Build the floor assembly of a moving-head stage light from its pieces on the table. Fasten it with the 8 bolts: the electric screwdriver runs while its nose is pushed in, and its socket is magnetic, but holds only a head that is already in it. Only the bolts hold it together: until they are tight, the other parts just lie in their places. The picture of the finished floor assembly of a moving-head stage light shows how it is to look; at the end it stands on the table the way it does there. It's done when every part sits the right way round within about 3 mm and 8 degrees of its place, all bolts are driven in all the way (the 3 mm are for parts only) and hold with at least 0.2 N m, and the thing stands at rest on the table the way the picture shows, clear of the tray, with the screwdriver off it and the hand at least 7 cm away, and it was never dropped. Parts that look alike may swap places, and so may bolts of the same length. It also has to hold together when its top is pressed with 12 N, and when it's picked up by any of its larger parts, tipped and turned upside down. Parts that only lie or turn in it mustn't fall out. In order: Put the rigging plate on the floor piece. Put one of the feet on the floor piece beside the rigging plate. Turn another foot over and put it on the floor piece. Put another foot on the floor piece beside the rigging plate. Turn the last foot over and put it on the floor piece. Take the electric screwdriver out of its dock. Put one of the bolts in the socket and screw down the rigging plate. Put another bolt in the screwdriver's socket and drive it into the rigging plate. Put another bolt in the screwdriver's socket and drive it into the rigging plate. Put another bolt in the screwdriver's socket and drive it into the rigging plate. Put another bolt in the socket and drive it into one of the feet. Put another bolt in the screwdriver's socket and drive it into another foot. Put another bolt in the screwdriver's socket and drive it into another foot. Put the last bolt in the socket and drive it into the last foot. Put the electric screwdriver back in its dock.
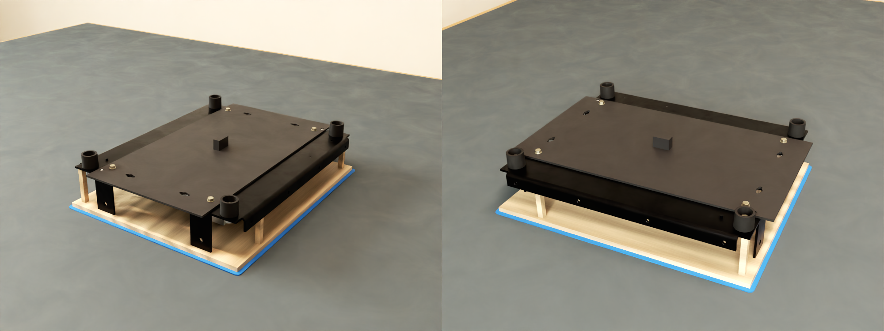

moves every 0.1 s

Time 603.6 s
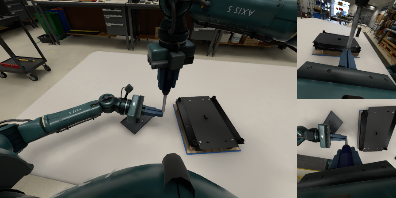C545 R513561325501600500597499524029e580515294 L513595325598515488488500401002e397581290 E510545

R500499499500531500500
R501499499500529500500
R501499500500525500500
R500499501500509500500
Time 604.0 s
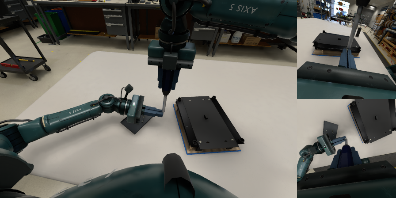C545 R514561325501600500598500479029e581514294 L513595325598515488487500401002e397581290 E510545

R499500501500485500500
R499500500500469500500
R500500499500465500500
R500500500500464500500
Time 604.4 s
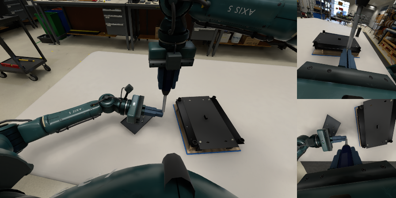C545 R513561325501600500600499505029e580515294 L513595325598515488487500401002e397581290 E510545

R500500500500464500500
R500500500500464500500
R500500500500466501500e501502500
R499500500500469501500
